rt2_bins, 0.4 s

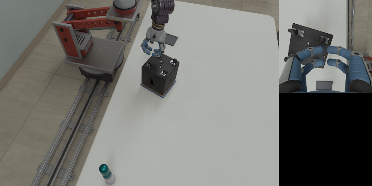R 628 -551 231, -10 -19 -98, -99 6 9, 7, tips 18 -12 131, 18 11 131, -18 11 130, -18 -11 131. Base. Camera 761 -1283 1001, -14 52 -84, 97 26 0

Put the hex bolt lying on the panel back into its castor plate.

0 125 137 118 121 114 65 240 128 128 128 128 128 128 128 128 128 128 128 128 128 128 128
